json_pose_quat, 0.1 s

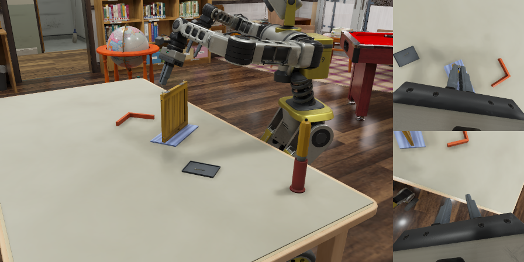R 388 -320 274, 42 0 -91, 78 -50 37, 34. L 562 108 251, 39 16 -91, 38 -92 0, 6. Base. Camera 653 1447 613, -15 -91 -39, -99 16 0
{"right": {"position": [0.388, -0.320, 0.274], "rotation": [0.107, 0.846, 0.487, 0.189], "gripper": 0.034}, "left": {"position": [0.562, 0.108, 0.251], "rotation": [0.040, -0.958, -0.191, -0.210], "gripper": 0.006}, "base": [0.000, 0.000, 0.000]}

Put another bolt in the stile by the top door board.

{"left": {"position": [0.562, 0.108, 0.249], "rotation": [0.041, -0.958, -0.191, -0.208], "gripper": 0.000}}
